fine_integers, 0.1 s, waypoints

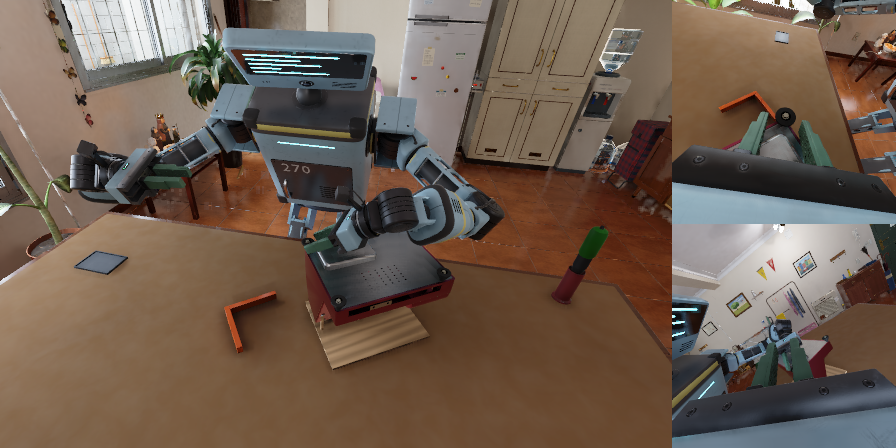R 549 -141 372, 2 99 10, 94 2 -34, 18. L 476 105 209, -9 -82 -57, -99 13 -2, 44. Base. Camera 1050 252 649, -82 -15 -55, -20 98 3
54939,-14146,37195,-12820,-8765,-9961,1823,47640,10483,20930,15107,-17428,8166,4381,0,0,0

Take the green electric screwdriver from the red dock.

54895,-14089,37194,-12865,-8769,-9924,1823,47640,11387,22031,15103,-17434,8169,4381,1,3,0
